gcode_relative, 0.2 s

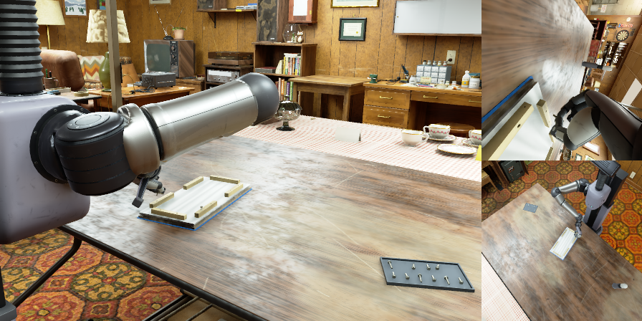R 420 114 48, 73 -3 -69, 2 100 -2, 0, tips 15 33 90, 16 44 92, 5 36 59, -8 34 53. Base. Camera -301 -706 438, 76 59 -27, 62 -79 1

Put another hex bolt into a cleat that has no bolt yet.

G91 G1 X0.3 Y0.2 Z-0.8 A0.1 B-2.1 C0.0 S0.0
